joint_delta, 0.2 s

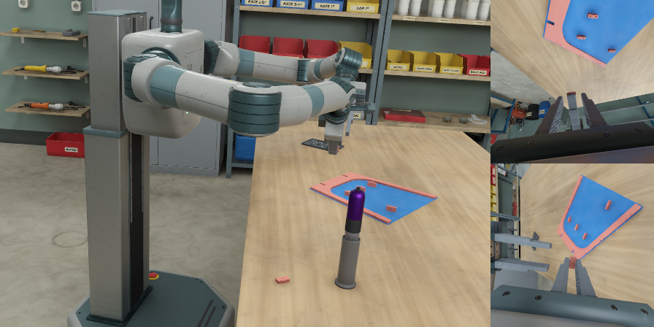R joints 92 41 -93 111 -70 49 62, 566 -18 183, -1 68 -74, 1 -74 -68, 15. L joints 77 42 -66 110 -76 66 -26, 570 40 221, -1 -71 -70, 100 -1 0, 46. Torso joints 619. Base. Camera 623 -1531 632, -19 93 -33, 97 22 6

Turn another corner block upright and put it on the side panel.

R491495509495506485499485 L496497497503492494504500 B500500500
